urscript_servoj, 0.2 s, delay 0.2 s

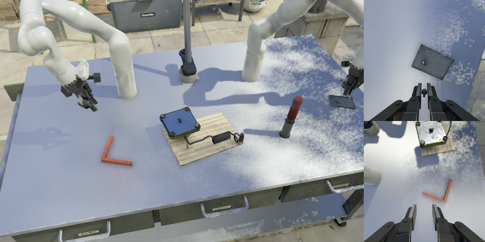R joints -88 45 -87 104 25 76 85, 360 -457 241, -1 35 -94, 100 0 -1, 31. L joints -23 39 46 104 -40 52 -97, 361 686 105, 7 0 -100, -7 100 0, 10. Camera 1248 -285 1064, -66 13 -74, 20 98 0
servoj([-1.5363, 0.7775, -1.5196, 1.8136, 0.4383, 1.3237, 1.4849]) # right
rq_move(162) # right
servoj([-0.3931, 0.6838, 0.7949, 1.8087, -0.6905, 0.9003, -1.7006]) # left
rq_move(224) # left

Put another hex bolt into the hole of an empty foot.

servoj([-0.3732, 0.6011, 0.7435, 1.8344, -0.5963, 0.9108, -1.5012]) # left
rq_move(238) # left
